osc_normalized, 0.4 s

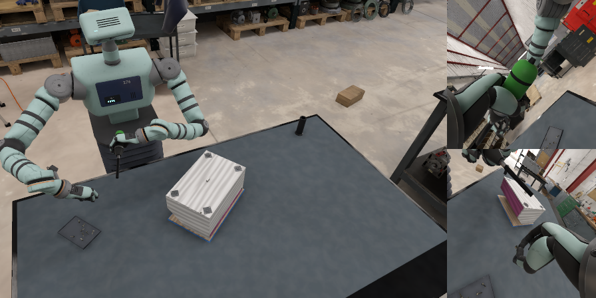R 509 -226 218, -20 6 -98, 34 94 -1, 0, tips 15 34 89, 16 45 91, 6 38 53. L 348 -96 280, -6 -63 -78, 5 77 -63, 0, tips 13 -35 103, 17 -40 103, 4 -38 102. Base. Camera 1314 -112 1151, -64 34 -69, 42 90 5

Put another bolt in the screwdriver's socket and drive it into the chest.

[0.101, 0.147, 0.230, -0.001, 0.002, -0.014, 1.00, 0.000, 0.000, 0.000, 0.000, 0.000, 0.000, 0.000, 0.000, 0.000, -0.186, -0.119, -0.055, 0.054, -0.197, -0.123, 1.00, 0.000, 0.000, 0.000, 0.000, 0.000, 0.000, 0.000, 0.000, 0.000, 0.000, 0.000, 0.000]
